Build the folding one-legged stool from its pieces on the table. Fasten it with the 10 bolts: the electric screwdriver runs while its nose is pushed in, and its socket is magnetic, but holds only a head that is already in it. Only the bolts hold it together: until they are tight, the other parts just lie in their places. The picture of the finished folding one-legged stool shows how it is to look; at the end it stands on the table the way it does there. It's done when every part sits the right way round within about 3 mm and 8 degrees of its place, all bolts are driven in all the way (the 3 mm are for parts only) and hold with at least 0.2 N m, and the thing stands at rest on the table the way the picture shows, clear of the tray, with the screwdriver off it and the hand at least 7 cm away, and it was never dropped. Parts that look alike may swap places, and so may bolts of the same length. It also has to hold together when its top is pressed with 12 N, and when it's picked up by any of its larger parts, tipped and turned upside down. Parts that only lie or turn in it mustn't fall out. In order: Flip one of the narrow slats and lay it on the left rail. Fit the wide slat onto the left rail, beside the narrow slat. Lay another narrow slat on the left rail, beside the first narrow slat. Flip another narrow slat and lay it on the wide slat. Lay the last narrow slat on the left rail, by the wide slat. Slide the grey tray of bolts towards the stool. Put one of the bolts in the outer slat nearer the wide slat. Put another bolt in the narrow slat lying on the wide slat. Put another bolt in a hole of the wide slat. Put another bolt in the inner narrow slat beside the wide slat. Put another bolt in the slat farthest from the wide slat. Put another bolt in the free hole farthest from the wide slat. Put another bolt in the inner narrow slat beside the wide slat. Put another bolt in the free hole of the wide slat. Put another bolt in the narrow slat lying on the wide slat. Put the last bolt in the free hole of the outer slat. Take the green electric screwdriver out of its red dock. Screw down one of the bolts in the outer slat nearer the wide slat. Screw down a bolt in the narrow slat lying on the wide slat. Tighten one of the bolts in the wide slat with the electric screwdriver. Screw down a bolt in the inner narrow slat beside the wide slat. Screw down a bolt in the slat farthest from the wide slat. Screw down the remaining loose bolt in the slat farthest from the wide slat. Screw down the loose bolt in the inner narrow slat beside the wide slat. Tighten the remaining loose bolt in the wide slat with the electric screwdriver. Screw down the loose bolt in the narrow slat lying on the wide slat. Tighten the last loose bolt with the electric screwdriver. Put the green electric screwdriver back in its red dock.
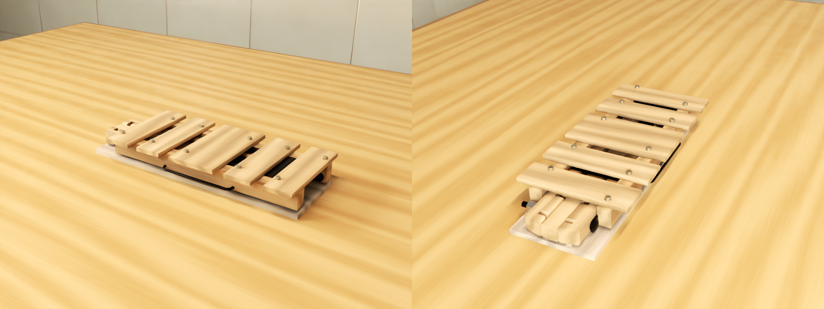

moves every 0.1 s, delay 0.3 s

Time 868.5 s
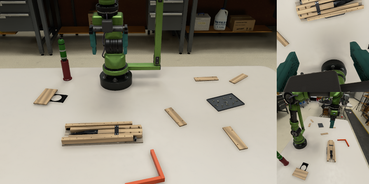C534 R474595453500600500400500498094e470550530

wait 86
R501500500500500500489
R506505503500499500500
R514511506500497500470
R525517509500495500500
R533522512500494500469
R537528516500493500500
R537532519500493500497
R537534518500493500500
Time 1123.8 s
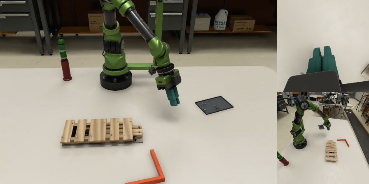C534 R534653455529592472430500428006e469556511

R471498483495532499500
R472499484495532499500
R472501484495532499500
R471503484495532500500
R470503484495532500500
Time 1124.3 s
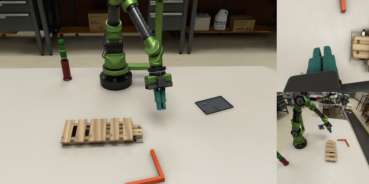C534 R519652446510588453402499478006e475552520

R469503485495532501500e507506486
R468503487495532502500
R468503487495532502500
R469503488495532503500
R469503488496532503500
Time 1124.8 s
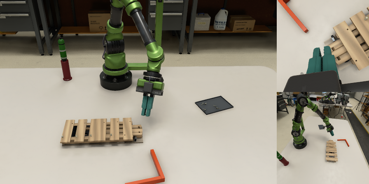C534 R504653438480583448407500536006e480554516

R470504488496531504500
R472506489497530504500
R477509490497525505500
R485516493497515506500
R493522496497506506500
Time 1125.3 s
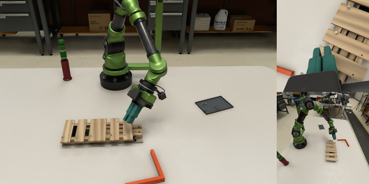C534 R487655431448577463442500581006e485560506

R498520499498502504500
R500514500
R501507500
R500503500
hold
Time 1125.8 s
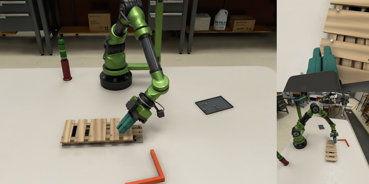C534 R481664429435571472460500592006e492569495

hold
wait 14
R501502501
R503505503
R503506503
R502504502
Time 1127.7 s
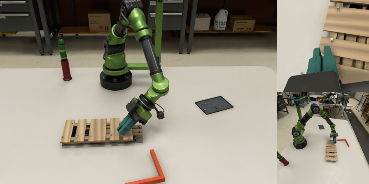C534 R481665429436571472459500591006e492570495

R500502501
R500502500
R500501500499500502500
R501500500497500506500
R501499501496500509500
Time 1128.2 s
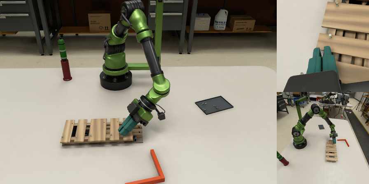C534 R482667430436571472459500591006e493571494

R501499501496500510500
R501500501495500510500
R501500501494500511500
R502500501495500512500
R502501501496500512500
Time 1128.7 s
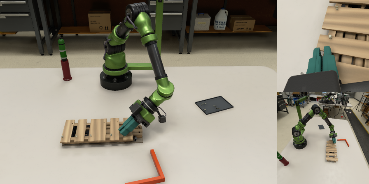C534 R483667430428562468459500591006e499574494

R502501501496500509500e512512497
hold
hold
hold
hold
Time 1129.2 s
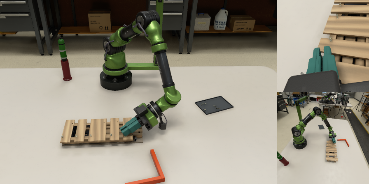C534 R483667430417543463459500591006e508581493

hold
hold
hold
hold
R500501500501500500505
hold
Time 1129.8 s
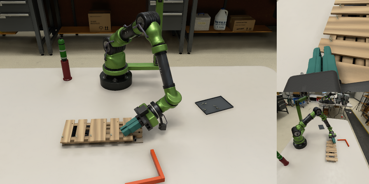C534 R483667430417542463459501591006e508581493

hold
hold
hold
hold
hold
hold
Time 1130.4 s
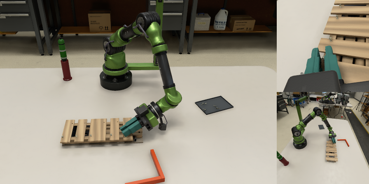C534 R484667430417542463459500591011e508581493

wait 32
R500495500500500499500
R501486501501500497500
R505478502504500491500
R512474504508499483500
R524477509510494480500
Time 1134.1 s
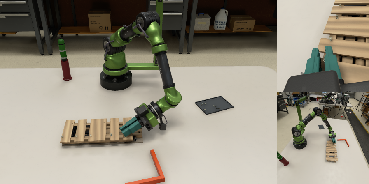C534 R483666430417542463459500591011e508581493

R537484516510485482500
R547491522509479486500
R551494524508477489500
R552495525508476490500
R551496527509476491500
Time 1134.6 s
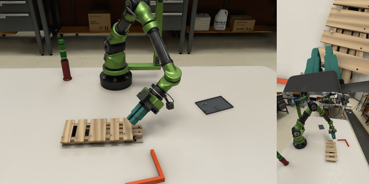C534 R494655434436567463449500586011e496565503

R551498529510476492500
R550501530511476493500
R549503529511476494500
R549506528512476495500
R550507528512476496500
